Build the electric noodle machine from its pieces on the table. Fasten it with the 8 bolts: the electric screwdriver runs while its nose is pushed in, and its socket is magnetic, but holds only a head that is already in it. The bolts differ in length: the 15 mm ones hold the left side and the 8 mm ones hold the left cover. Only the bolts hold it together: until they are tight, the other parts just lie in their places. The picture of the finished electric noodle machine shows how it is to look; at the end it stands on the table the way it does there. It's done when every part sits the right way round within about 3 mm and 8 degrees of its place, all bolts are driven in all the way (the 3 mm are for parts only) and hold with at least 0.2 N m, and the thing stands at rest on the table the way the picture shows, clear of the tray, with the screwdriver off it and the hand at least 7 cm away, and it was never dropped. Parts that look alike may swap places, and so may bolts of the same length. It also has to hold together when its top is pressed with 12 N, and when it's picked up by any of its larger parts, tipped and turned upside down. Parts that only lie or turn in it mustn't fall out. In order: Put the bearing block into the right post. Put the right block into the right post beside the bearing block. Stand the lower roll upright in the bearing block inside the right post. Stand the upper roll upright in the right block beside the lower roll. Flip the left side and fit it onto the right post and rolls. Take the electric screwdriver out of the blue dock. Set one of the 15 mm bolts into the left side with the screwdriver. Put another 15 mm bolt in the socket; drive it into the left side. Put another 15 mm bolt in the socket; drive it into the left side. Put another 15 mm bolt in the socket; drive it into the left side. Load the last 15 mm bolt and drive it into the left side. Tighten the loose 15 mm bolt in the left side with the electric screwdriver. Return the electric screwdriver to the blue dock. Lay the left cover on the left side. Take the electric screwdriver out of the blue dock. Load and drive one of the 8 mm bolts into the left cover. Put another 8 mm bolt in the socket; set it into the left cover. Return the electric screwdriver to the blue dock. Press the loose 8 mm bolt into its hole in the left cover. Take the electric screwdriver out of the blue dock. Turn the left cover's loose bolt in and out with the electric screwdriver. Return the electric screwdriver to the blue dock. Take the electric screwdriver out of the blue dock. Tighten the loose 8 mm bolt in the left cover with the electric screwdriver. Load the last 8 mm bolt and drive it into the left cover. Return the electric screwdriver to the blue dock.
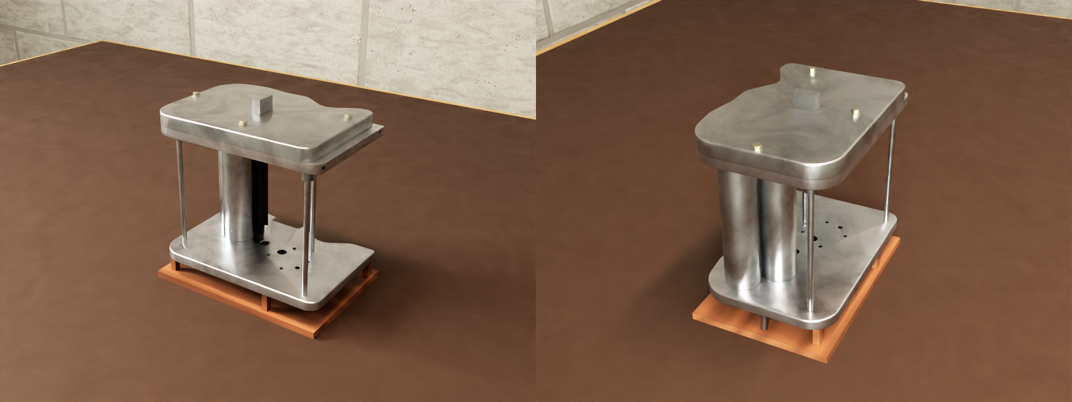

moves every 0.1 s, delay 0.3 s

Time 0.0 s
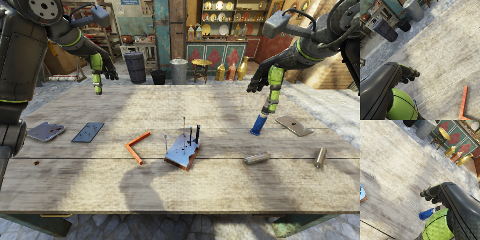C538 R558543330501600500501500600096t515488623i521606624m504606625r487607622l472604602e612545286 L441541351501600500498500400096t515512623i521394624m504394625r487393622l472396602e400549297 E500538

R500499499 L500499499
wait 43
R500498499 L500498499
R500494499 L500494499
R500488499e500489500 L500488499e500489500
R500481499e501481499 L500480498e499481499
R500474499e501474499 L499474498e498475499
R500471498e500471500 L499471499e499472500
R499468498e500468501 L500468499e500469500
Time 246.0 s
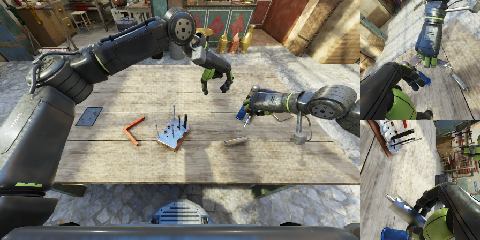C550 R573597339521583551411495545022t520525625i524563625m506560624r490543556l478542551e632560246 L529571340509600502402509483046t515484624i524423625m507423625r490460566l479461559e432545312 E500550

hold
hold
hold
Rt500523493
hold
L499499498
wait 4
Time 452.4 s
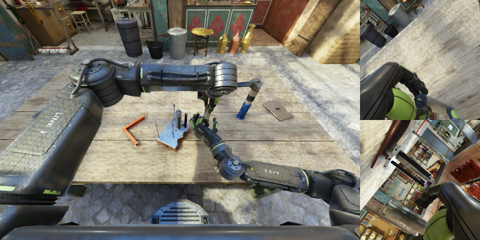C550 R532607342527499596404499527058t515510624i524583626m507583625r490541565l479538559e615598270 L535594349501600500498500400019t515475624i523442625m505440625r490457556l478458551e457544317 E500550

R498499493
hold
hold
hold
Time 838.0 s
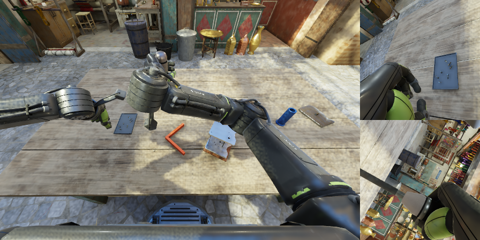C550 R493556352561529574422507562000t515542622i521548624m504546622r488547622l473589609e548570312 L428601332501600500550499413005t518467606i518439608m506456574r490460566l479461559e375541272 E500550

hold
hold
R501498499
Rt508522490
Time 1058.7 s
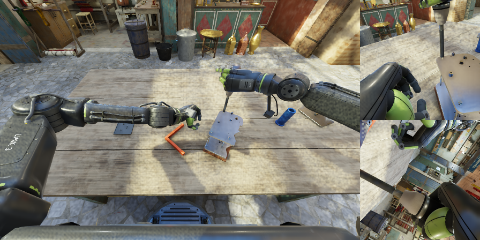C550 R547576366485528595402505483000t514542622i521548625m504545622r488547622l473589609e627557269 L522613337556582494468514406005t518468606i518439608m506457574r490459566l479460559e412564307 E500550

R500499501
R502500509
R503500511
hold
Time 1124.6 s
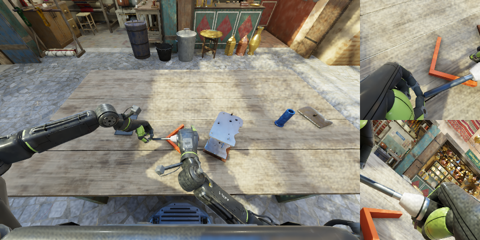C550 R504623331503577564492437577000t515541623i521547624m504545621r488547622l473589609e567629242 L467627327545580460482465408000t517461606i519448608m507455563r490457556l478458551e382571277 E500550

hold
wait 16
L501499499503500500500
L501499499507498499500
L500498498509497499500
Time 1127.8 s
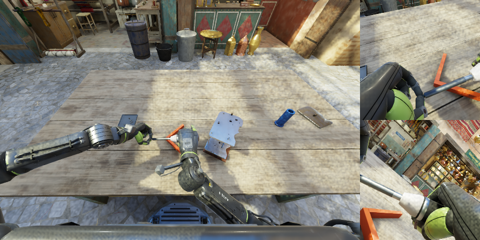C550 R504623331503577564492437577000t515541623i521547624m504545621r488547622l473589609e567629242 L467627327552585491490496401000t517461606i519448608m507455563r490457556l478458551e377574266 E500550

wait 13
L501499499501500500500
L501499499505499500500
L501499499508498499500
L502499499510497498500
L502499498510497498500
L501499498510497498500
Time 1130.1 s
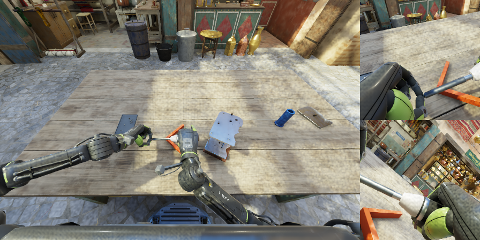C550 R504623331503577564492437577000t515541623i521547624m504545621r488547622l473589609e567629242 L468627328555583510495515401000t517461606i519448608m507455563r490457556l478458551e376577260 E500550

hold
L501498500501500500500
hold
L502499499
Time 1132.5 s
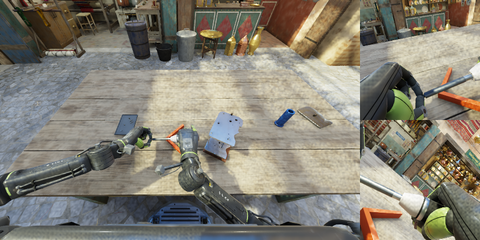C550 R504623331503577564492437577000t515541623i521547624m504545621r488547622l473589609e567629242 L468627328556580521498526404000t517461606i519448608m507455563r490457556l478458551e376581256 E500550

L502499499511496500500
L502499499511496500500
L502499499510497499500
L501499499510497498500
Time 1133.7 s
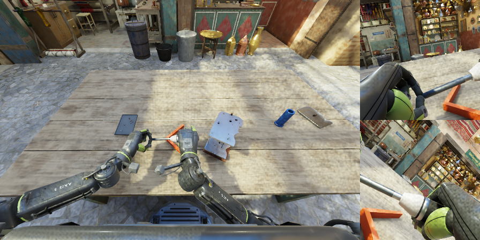C550 R504623331503577564492437577000t515541623i521547624m504545621r488547622l473589609e567629242 L468627328554569549509553416000t518461606i519448608m507455563r490457556l478458551e380593246 E500550

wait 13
L501499500500500501500
L500499500500498503500
L499499499500497504500e500499505
hold
L499499500
L498499501
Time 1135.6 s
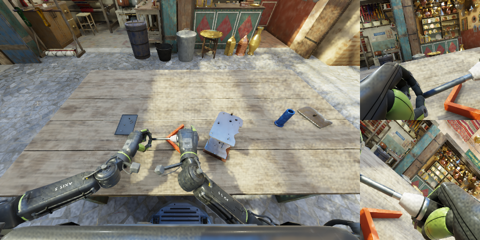C550 R504623331503577564492437577000t515541623i521547624m504545621r488547622l473589609e567629242 L467627328551570550509553416000t518461606i519448608m507455563r490457556l478458551e380593246 E500550

L499500500
L500500500
hold
hold
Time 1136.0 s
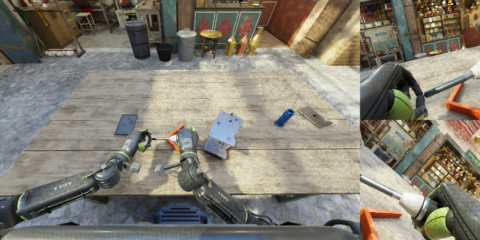C550 R504623331503577564492437577000t515541623i521547624m504545621r488547622l473589609e566629242 L467626328550571550509553416000t518461606i519448608m507455563r490457556l478458551e380592247 E500550

hold
hold
Lt499496498
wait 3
Lt500496498
hold
hold
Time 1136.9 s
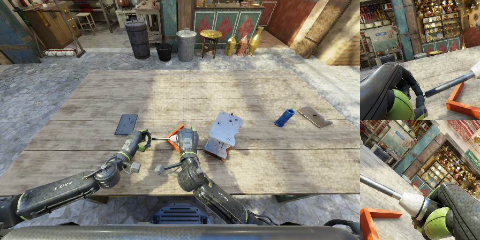C550 R504623331503577564492437577000t515541623i521547624m504545621r488547622l473589609e567629242 L467627328550571550509554416000t518461606i519448608m507455563r490457556l478458551e380592247 E500550

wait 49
Lt500497498i501503498
Lt500499499i500501499
Lt500501500i500499500
Lt500503500i499497500
L501500500t500506500i499495500
Lt500507500i499492500m500501505r500501502l501502502
L501499499t500504500m500502507r500502506l500501503
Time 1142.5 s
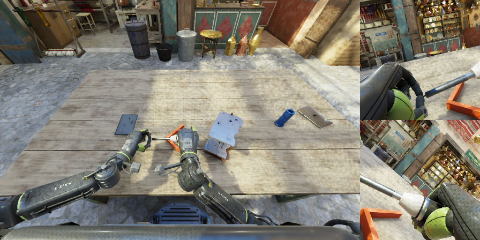C550 R504623331503577564492437577000t515541623i521547624m504545621r488547622l473589609e567629242 L467627329550571550509554416000t518461606i519448608m507455563r490457556l478458551e380592247 E500550

L501499499m499501509r500502506l500502505
Lm499500506r500501502l500501503
Lm500500502r500501503l500500502
Lm500500502r500501503l500500502
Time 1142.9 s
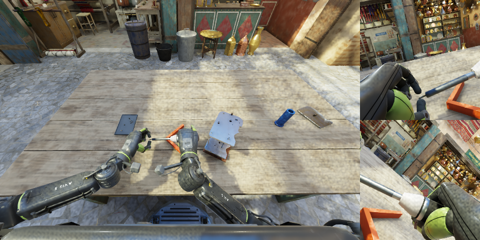C550 R504623331503577564492437577000t515541623i521547624m504545621r488547622l473589609e567629242 L467627329550571550509553416004t518468606i518440608m507457567r490459559l478459553e380592247 E500550

L498496498
L495493495r500499502l501501503
L492491493m500499501
L490489492
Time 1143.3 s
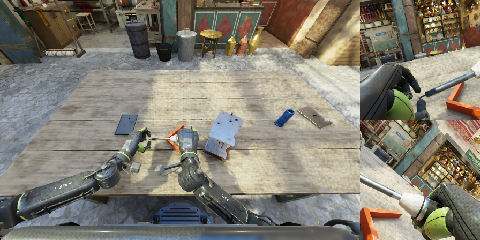C550 R504623331503577564492437577000t515541623i521547624m504545621r488547622l473589609e567629242 L466627328550571550509554416004t518468606i518439608m506457572r490460564l478460556e380592247 E500550

L486486491r500500501
L484484490
R503495500501498499500 L489489493
R506490501502497497500 L498495498
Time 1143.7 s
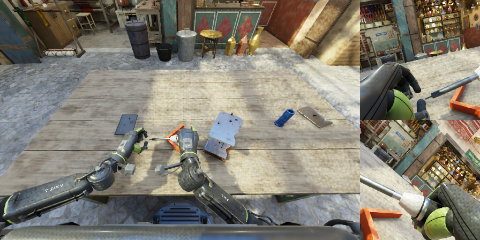C550 R504623331503577564492437577000t515541623i521547624m504545621r488547622l473589609e567629242 L462623325550571550509554416005t518468606i518439608m506457574r490459566l479461559e375585244 E500550

R512482503503495494500 L507498501499501500500
R517476505503493491500 L513497503
R522470506505490488500e533488522 L522494506498502499500
R524467507506489487500 L530492508496504498500
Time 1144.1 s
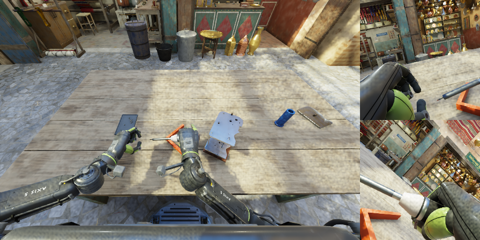C550 R505621331503576565489436576000t515541623i521547624m504545621r488547622l473589609e569628243 L458619323550571550509554416005t518468606i518439608m506457574r490460566l479461559e373580243 E500550

R526465507506488486500 L538489509495505498500
R525465507506488486500 L544488509495505498500e522522535
R524466507506489486500 L547487510495505498500
R523467508506489486500 L546488511495505498500
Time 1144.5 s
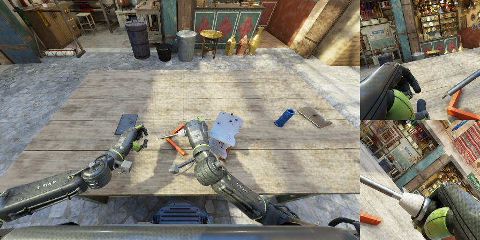C550 R514610334506570571468434568000t515541623i521547624m504545621r488547622l473589609e582624251 L467617326553572546507550414005t518468606i518439608m506457574r490460566l479461559e377586248 E500550

R524468508506488486500e547458519 L545489511494506498500
R524468508506488487500 L544489511494506498500
R524469506506489487500 L544489511495506498500e534507538
R523471504506488486500 L545489511495505497500
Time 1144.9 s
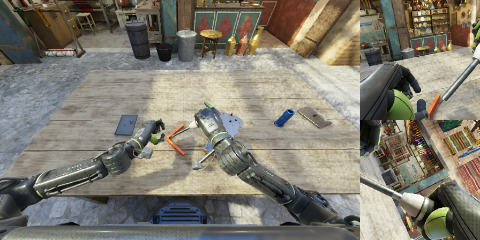C550 R524596337508561579444437554000t515541623i521547624m504545621r488547622l473589609e599612261 L486613330558573536502543410005t518468606i518439608m506457574r490460566l479461559e387596263 E500550

R522476504506488486500 L545490511495505498500e538501535
R522480505506488486500 L544490512495505498500
R523483506506488486500 L539490511495505498500
R524484506506488486500 L532490508496504498500
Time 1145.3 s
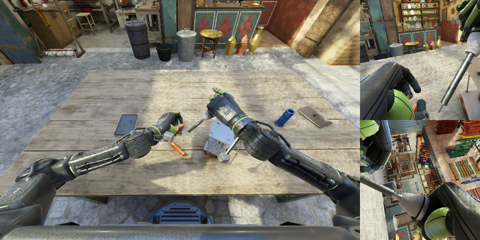C550 R534581337505551586421449535000t515541623i521547624m504545621r488547622l473589609e621586258 L507608331564573523494535406005t518468606i518439608m506457574r490460566l479461559e405600280 E500550

R524485507506488486500 L522491505497503499500
R522486507506489486500 L514494502498502499500e512494510
R518487505505491489500 L506497500
R513489503504493492500
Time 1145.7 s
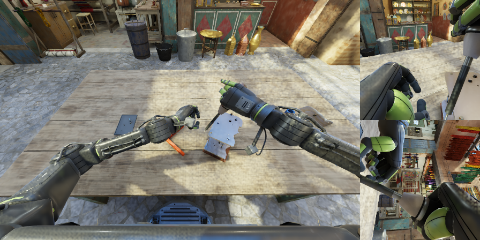C550 R542575340500543590409462518000t515541623i521547624m504545621r488547622l473589609e628570252 L522605335566573515489529405005t518468606i518439608m506457574r490460566l479461559e415599287 E500550

R510491502503494493500
R510492501502495494500
R511492501502495493500
R511492501502495493500
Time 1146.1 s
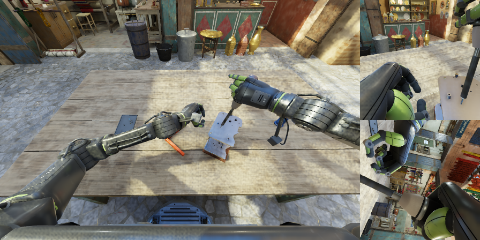C550 R550571343494536593403477502000t515541623i521547624m504545621r488547622l473589609e632557246 L526604336567573512487527405005t518468606i518439608m506457574r490460566l479461559e418598290 E500550

R511492502503494493500
R510492501503494493500
R510494501503493492500
R510496501503493492500
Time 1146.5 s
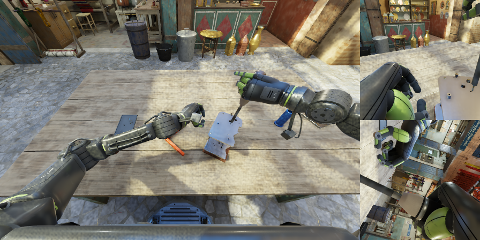C550 R556568344491533594401487495000t515541623i521547624m504545621r488547622l473589609e633553243 L526604336567573512487527405005t518468606i518439608m506457574r490460566l479461559e418598290 E500550

R508502501502495494500
R505508501501498497500
R501508500
R499505499500500499500
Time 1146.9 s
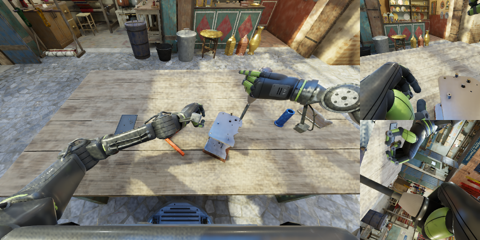C550 R561566345485529594401498485000t515541623i521547624m504545621r488547622l473589609e633552242 L526604336567573512488527405005t518468606i518439608m506457574r490460566l479461559e418598290 E500550

L499498499
hold
hold
hold
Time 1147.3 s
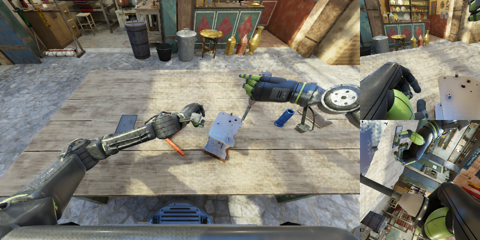C550 R562569346484529594401501483000t515541623i521547624m504545621r488547622l473589609e633553242 L526604336567573512487527405005t518468606i518439608m506457574r490460566l479461559e418598290 E500550

hold
hold
hold
hold
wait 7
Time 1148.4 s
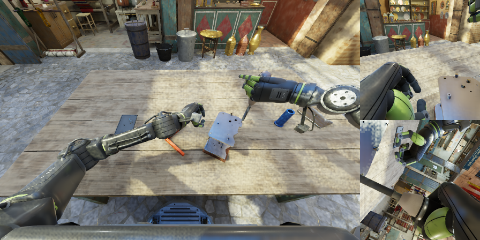C550 R562569346484528594401501483000t515541623i521547624m504545621r488547622l473589609e633553242 L526604336567573512487527405005t518468606i518439608m506457574r490460566l479461559e418597290 E500550

hold
hold
hold
hold
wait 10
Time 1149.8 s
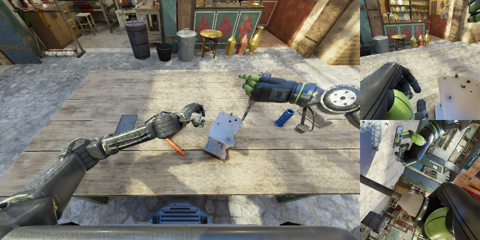C550 R562569346484529594401501483000t515541623i521547624m504545621r488547622l473589609e633553242 L526604336567573512487527405005t518468606i518439608m506457574r490460566l479461559e418597290 E500550

hold
hold
hold
hold
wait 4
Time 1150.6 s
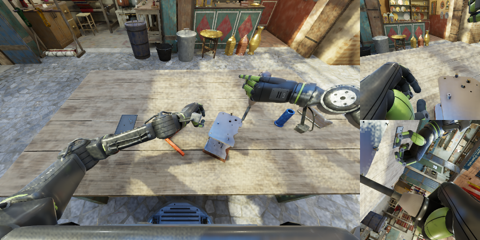C550 R562569346484529594401501483000t515541623i521547624m504545621r488547622l473589609e633553242 L526604336567573512487527405005t518468606i518439608m506457574r490460566l479461559e418597290 E500550

hold
hold
hold
hold
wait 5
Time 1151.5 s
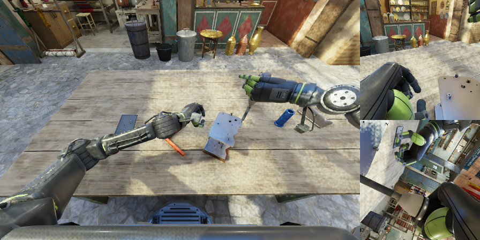C550 R562569346484529594401501483000t515541623i521547624m504545621r488547622l473589609e633553242 L526604336567573512487527405005t518468606i518439608m506457574r490460566l479461559e418597290 E500550

hold
hold
hold
hold
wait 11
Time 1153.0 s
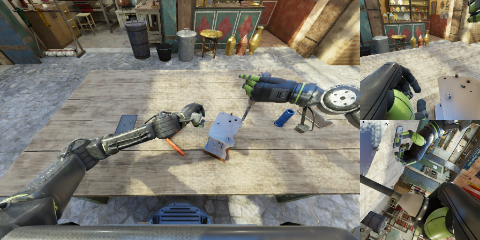C550 R562569346484529594401501483000t515541623i521547624m504545621r488547622l473589609e633553242 L526604336567573512487527405005t518468606i518439608m506457574r490460566l479461559e418597290 E500550

hold
hold
hold
hold
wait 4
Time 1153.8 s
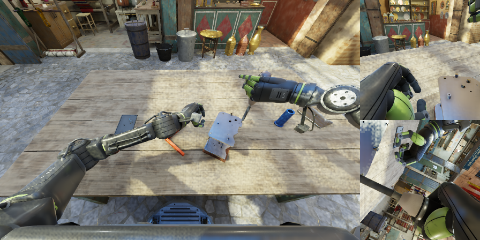C550 R562569346484529594401501483000t515541623i521547624m504545621r488547622l473589609e633553242 L526604336567573512487527405005t518468606i518439608m506457574r490460566l479461559e418597290 E500550

hold
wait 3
R498499499500500500500
R497501499501500501500
R496502499502500501500
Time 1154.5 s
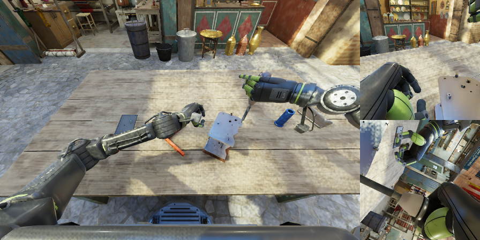C550 R562569346484529594401501483000t515541623i521547624m504545621r488547622l473589609e633553242 L526604336567573512487527405005t518468606i518439608m506457574r490460566l479461559e418597290 E500550

hold
hold
L499499499
hold
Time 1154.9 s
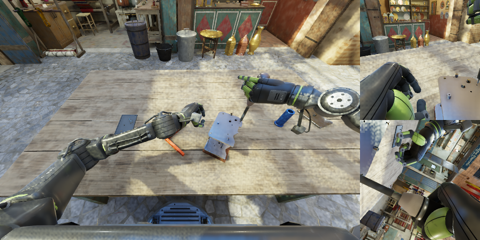C550 R561570346484526595401500483000t515541623i521547624m504545621r488547622l473589609e633553242 L526604336567573512487527405005t518468606i518439608m506457574r490460566l479461559e418597290 E500550

hold
hold
hold
hold
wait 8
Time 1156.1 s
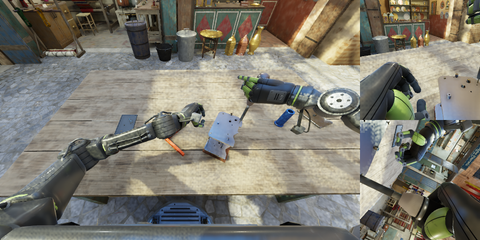C550 R561570346484526595401500483000t515541623i521547624m504545621r488547622l473589609e633553242 L526604336567573512487527405005t518468606i518439608m506457574r490460566l479461559e418598290 E500550

hold
hold
hold
hold
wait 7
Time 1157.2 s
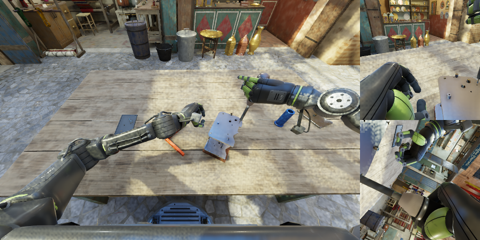C550 R561570346484526595401500483000t515541623i521547624m504545621r488547622l473589609e633553242 L526604336567573512487527405005t518468606i518439608m506457574r490460566l479461559e418598290 E500550

hold
hold
hold
hold
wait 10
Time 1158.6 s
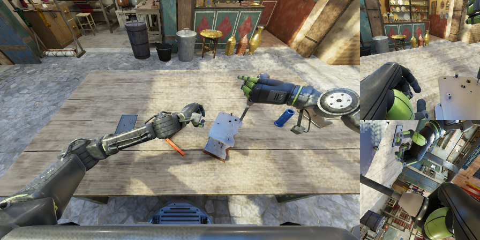C550 R561570346484526595401500483000t515541623i521547624m504545621r488547622l473589609e633553242 L526604336567573512487527405005t518468606i518439608m506457574r490460566l479461559e418598290 E500550

hold
hold
hold
R499499498
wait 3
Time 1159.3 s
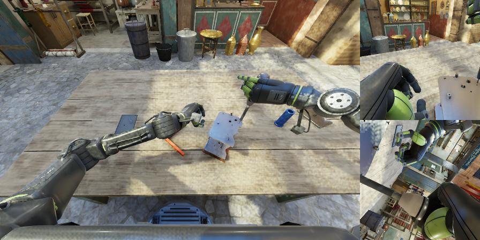C550 R561570346484526595401500483000t515541623i521547624m504545621r488547622l473589609e633553242 L526604336567573512487527405005t518468606i518439608m506457574r490460566l479461559e418598290 E500550

hold
hold
hold
hold
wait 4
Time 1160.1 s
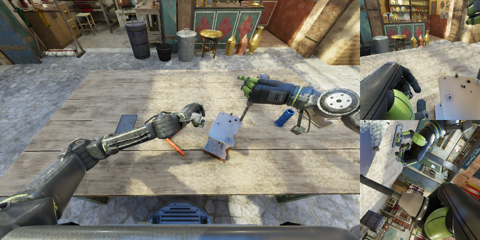C550 R561570346484526595401500483000t515541623i521547624m504545621r488547622l473589609e633553242 L526604336567573512487527405005t518468606i518439608m506457574r490460566l479461559e418598290 E500550

hold
hold
hold
hold
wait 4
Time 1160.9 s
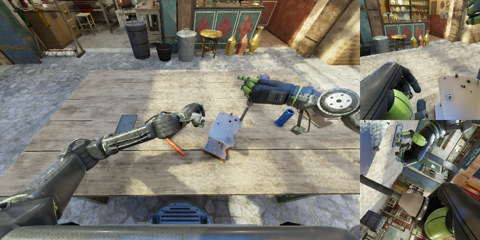C550 R561570346484526595401500483000t515541623i521547624m504545621r488547622l473589609e633553242 L526604336567573512487527405005t518468606i518439608m506457574r490460566l479461559e418598290 E500550

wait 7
R499500499 L499500499
R499503499 L499503499
R499504499e500507500 L499505499e501506501
hold
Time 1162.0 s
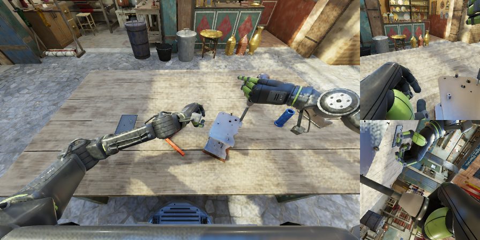C550 R561570346484526595401500483000t515541623i521547624m504545621r488547622l473589609e633553242 L526604336567573512487527405005t518468606i518439608m506457574r490460566l479461559e418598290 E500550

R499500498499499500500
hold
hold
hold
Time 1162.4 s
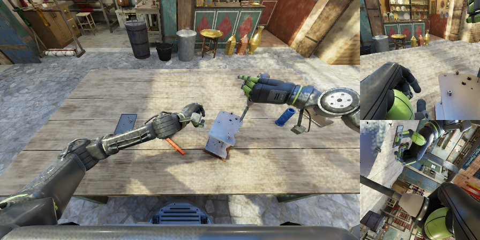C550 R562574350484526595401500483000t515541623i521547624m504545621r488547622l473589609e634557246 L527608340567573512487527405005t518468606i518439608m506457574r490460566l479461559e419602294 E500550

hold
hold
hold
hold
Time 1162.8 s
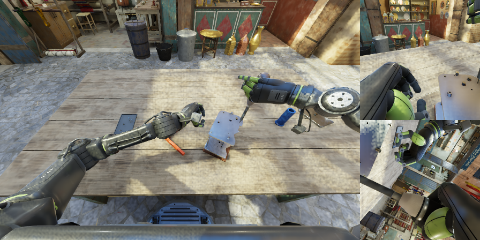C550 R562574350483527595402500482000t515541623i521547624m504545621r488547622l473589609e634558246 L527608340567573512487527405005t518468606i518439608m506457574r490460566l479461559e420602294 E500550

hold
R498497499 L499496499
R498494499e500494500 L499493499
R499493499 L499493499
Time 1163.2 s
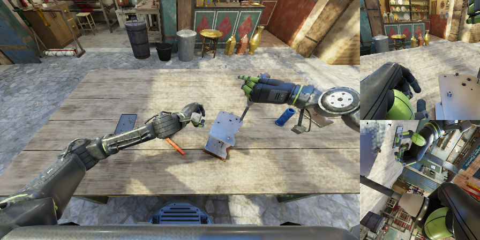C550 R562574350483527595402500482000t515541623i521547624m504545621r488547622l473589609e634558246 L527608340567573512487527405005t518468606i518439608m506457574r490460566l479461559e420602294 E500550

R499494498 L499496499
hold
hold
hold
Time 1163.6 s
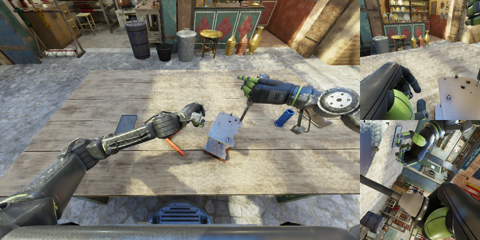C550 R561571346483527595402500482000t515541623i521547624m504545621r488547622l473589609e633553242 L526604336567573512487527405005t518468606i518439608m506457574r490460566l479461559e418597290 E500550

hold
hold
R499498499
hold
R499498499
